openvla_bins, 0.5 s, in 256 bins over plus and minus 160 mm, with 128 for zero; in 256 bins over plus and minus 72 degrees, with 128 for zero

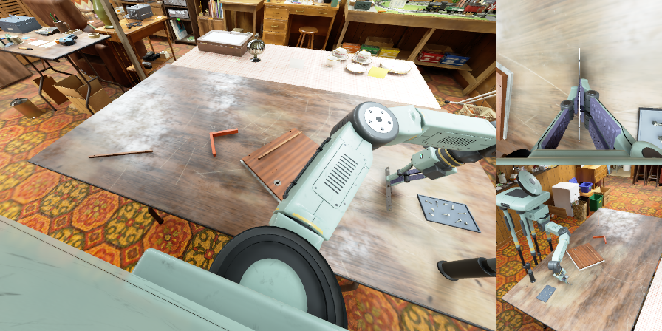R 532 48 609, -29 46 84, 86 51 2, 1. Base. Head 19 53. Camera 1303, 0 -60 -80

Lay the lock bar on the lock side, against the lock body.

126 127 128 125 132 125 0 128 128 128 128 128
